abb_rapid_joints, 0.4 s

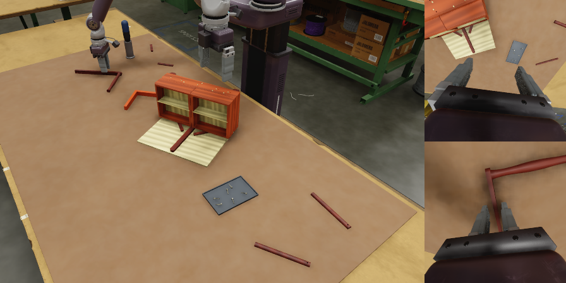R joints 30 92 3 51 0 34 12, 490 -431 36, -1 1 -100, 68 74 0, 28. L joints 27 31 7 100 0 42 -27, 431 377 353, 0 0 -100, 0 100 0, 94. Torso joints 855. Base. Camera 943 1058 802, -45 -62 -64, -81 59 0
T_ROB_R: MoveAbsJ [29.7,91.5,3.3,51.2,0.2,34.3,12.4], vmax, fine, tool0;
T_ROB_R: g_MoveTo 28.2;
T_ROB_L: MoveAbsJ [27.1,31.3,7.4,99.6,0.1,41.8,-27.1], vmax, fine, tool0;
T_ROB_L: g_MoveTo 94.0;
Set_torso [855.0];
Set_base [0.0,0.0,0.0];

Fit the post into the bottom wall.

T_ROB_R: MoveAbsJ [29.7,95.9,2.2,47.0,0.2,35.0,12.4], vmax, fine, tool0;
Set_base [0.2,0.0,0.0];
